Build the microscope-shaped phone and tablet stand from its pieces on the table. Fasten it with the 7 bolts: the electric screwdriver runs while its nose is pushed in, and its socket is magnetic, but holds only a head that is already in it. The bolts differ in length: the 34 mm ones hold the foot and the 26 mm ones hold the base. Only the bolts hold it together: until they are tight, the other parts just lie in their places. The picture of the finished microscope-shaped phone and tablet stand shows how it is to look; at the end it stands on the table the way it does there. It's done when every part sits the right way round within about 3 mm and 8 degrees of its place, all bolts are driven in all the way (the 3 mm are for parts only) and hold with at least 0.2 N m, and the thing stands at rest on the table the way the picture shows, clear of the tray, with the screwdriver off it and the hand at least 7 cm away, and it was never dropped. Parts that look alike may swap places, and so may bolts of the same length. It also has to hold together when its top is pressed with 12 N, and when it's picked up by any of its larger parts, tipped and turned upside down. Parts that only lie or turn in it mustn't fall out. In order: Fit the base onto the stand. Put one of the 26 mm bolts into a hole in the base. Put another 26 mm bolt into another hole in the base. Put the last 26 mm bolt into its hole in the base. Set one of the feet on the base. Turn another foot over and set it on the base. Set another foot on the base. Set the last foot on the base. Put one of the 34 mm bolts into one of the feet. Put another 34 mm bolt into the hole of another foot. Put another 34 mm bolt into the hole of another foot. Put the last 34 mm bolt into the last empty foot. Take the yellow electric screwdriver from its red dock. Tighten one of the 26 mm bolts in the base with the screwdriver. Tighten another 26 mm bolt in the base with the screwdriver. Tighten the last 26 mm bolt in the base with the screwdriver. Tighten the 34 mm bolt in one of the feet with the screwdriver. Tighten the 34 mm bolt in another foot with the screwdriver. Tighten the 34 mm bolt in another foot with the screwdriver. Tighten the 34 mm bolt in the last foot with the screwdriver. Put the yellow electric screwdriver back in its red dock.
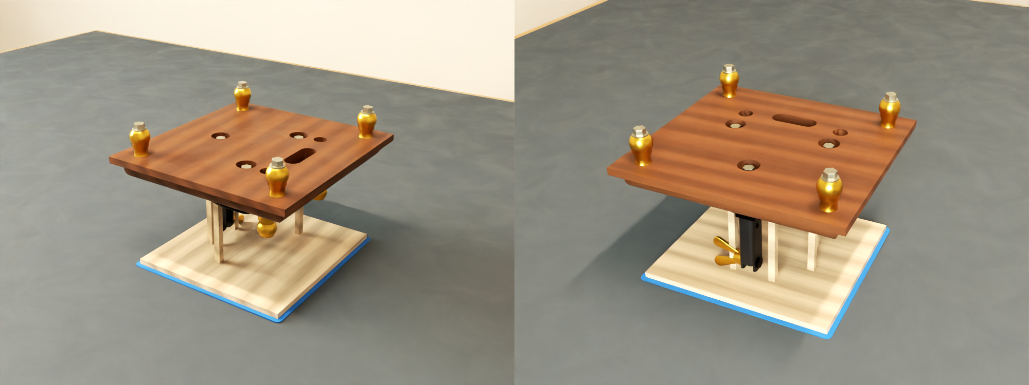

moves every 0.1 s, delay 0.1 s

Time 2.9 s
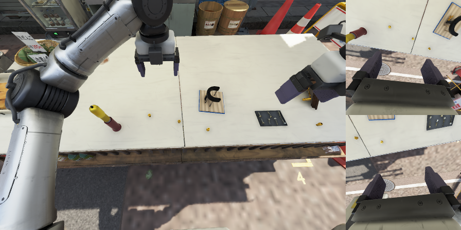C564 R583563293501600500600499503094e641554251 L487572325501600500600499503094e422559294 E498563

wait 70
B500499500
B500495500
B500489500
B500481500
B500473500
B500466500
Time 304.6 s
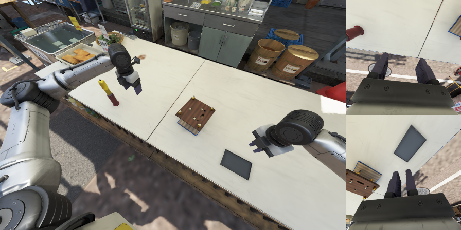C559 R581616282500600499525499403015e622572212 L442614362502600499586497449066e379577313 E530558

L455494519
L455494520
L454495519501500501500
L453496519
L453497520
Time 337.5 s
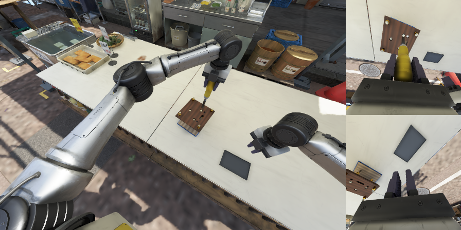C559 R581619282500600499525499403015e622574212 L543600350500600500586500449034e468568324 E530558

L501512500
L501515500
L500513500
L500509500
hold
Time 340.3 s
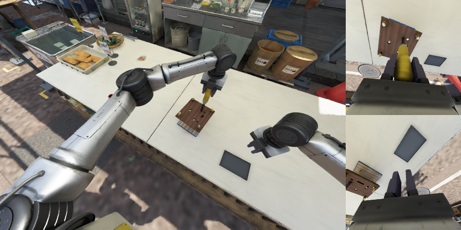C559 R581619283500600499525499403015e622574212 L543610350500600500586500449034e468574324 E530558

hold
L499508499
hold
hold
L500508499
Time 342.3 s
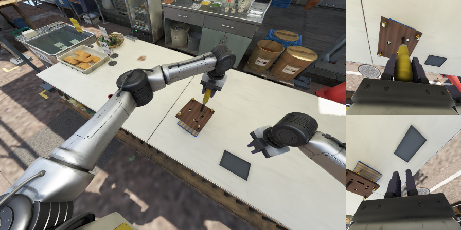C559 R581619283500600499525499403015e622574212 L543611350500600500586500449034e468574324 E530558

hold
hold
hold
hold
hold
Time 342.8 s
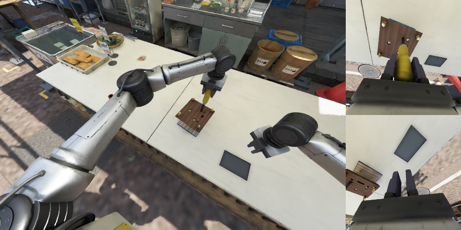C559 R581619283500600499525499403015e622574212 L543612350500600500586500449034e468575324 E530558

hold
L499508499
hold
L500509499
hold
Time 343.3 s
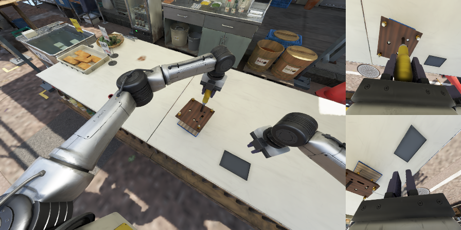C559 R581619283500600499525499403015e622574212 L543612350500600500586500449034e468575324 E530558

hold
hold
hold
hold
hold
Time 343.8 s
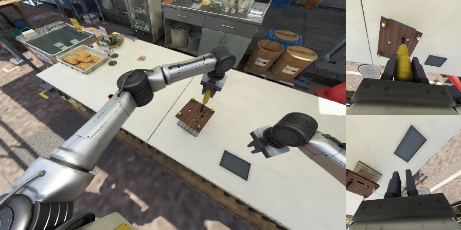C559 R581619283500600499525499403015e622574212 L543612350500600500586500449034e468575324 E530558

hold
Le523572480
hold
hold
hold
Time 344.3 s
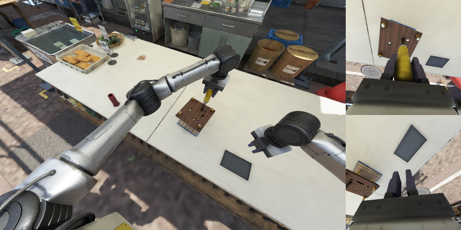C559 R581617282501600499525499403015e622573212 L543610350499600502586502449034e474589320 E530558

hold
hold
hold
hold
hold
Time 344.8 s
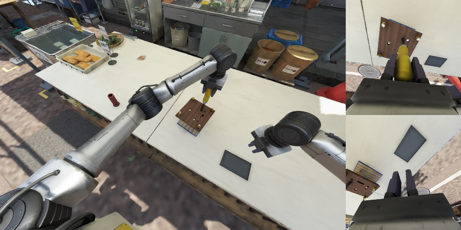C559 R581617283500600499525499403015e622573212 L543610350500600501586500449034e474590319 E530558

hold
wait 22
L499508498
L499506498
L500502498e498496501
L502494498e499487503
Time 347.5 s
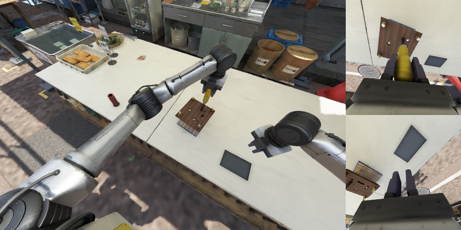C559 R581617283500600499525499403015e622573212 L543610350501600501586500449034e474589319 E530558

L504486499e501480503
L509477498e505473502
L515468497e510463500
Re500500500 L519468498e515461495
L522470498
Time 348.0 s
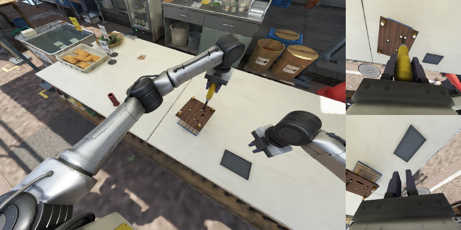C559 R581616282500600499525499403015e622573212 L547600350500600500586500449034e476577321 E530558

L522476497501500499500
L519486498
L513492498
L508496499
hold
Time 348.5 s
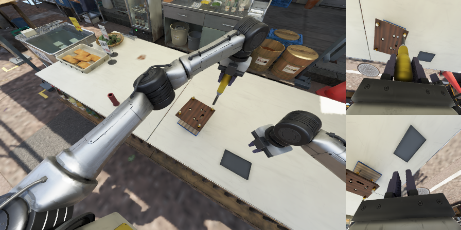C559 R581617282500600499525499403015e622573212 L557591348501600500586499449034e488565314 E530558

hold
hold
hold
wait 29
L501502500
L502507500
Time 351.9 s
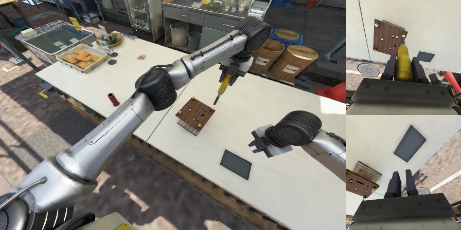C559 R581617282500600499525499403015e622573212 L557591348501600500586499449034e488565314 E530558

L502512500
L501515500
L500513500
L500508500
L500504500
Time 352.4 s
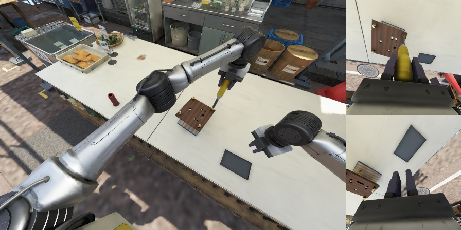C559 R581617282500600499525499403015e622573212 L558598348501600501586500449034e487569314 E530558

hold
hold
hold
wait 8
L500502500
L500505500
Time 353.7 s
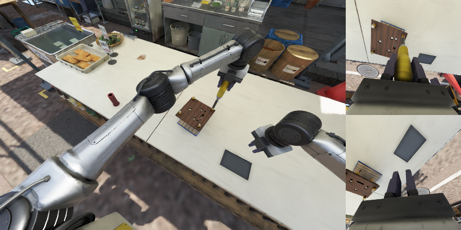C559 R581617282500600499525499403015e622573212 L558598348501600500586499449034e487570314 E530558

L500507500
L500508500
hold
L500506499
L500506499
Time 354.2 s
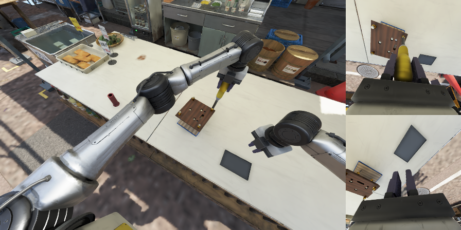C559 R581617283500600499525499403015e622573212 L558600348501600501586500449034e487571314 E530558

L499507500
L498507501
L499506500
L499507500
hold
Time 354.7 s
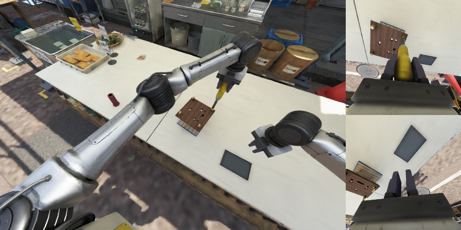C559 R581617283500600499525499403015e622573212 L558601349501600501586499449034e487572314 E530558

L500508500
hold
L500508499
L499508499
hold
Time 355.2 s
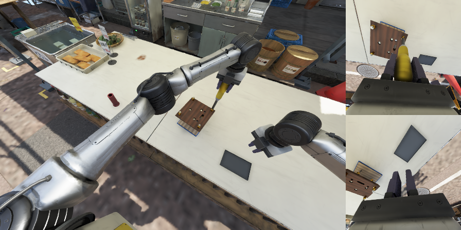C559 R581617283500600499525499403015e622573212 L558601349501600501586500449034e487572314 E530558

L499508500
hold
L500509499
hold
L499508499
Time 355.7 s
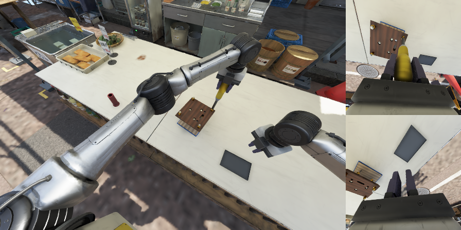C559 R581617283500600499525499403015e622573212 L558602349501600501586500449034e487572314 E530558

hold
hold
L500508500
hold
L500508499
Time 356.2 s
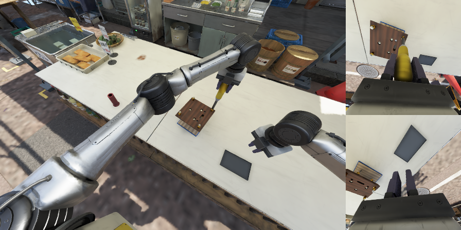C559 R581617283500600499525499403015e622573212 L558602349501600500586500449034e487572314 E530558

L499508499
hold
L499509500
hold
hold
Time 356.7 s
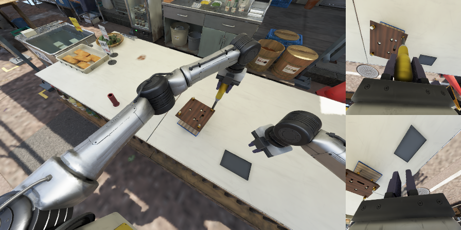C559 R581617283500600499525499403015e622573212 L558602349501600500586499449034e487572314 E530558

hold
hold
hold
L500508499
L500509499
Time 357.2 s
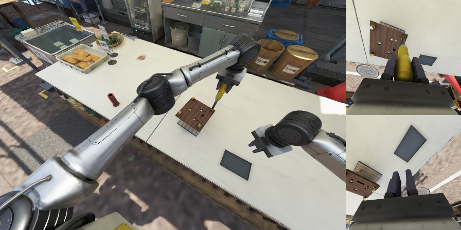C559 R581617283500600499525499403015e622573212 L558602349501600500586499449034e487572314 E530558

hold
hold
hold
hold
L499509499
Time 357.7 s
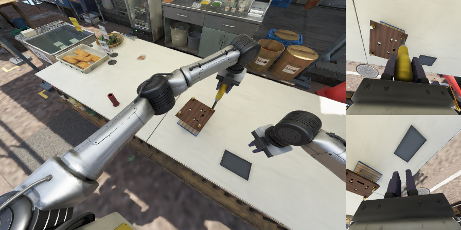C559 R581617283500600499525499403015e622573212 L558602349501600501586500450034e487573314 E530558

hold
hold
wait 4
Le523543479
hold
hold
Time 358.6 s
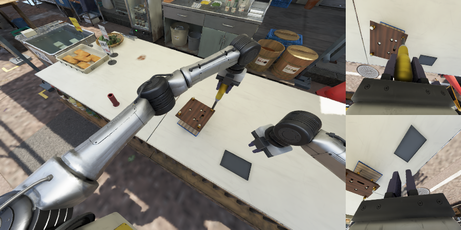C559 R581617283500600499525499403015e622573212 L558602348500600501585500448034e488575313 E530558

hold
hold
L499506499
L499501499
L496493502
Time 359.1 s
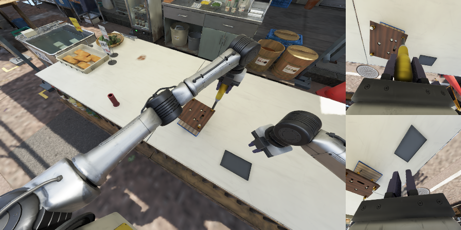C559 R581617283500600499525499403015e622573212 L558602349501600501586499449034e492582309 E530558

L492486506
L484480512e488485511
L476476518e481480516
L471478524e475483518
Re500497500 L469482526
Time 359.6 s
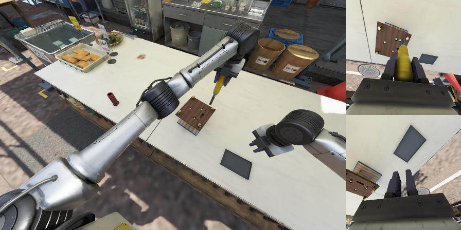C559 R581616282500600499525499403015e622572212 L552594353501600500586500449034e488576313 E530558

L467491527500500500500
L468492525e475494514
L472500522501500500500e476498513
L478501517e479497510
L486502511
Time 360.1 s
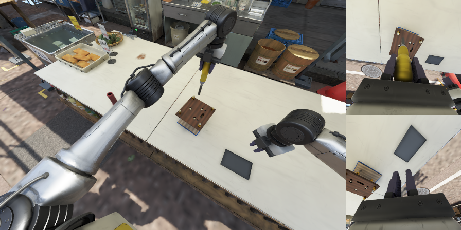C559 R581615282500600499525499403015e622571212 L535589367501600501586500449034e473571322 E530558

L493505506e491499504
L498502502
L499500501
hold
hold
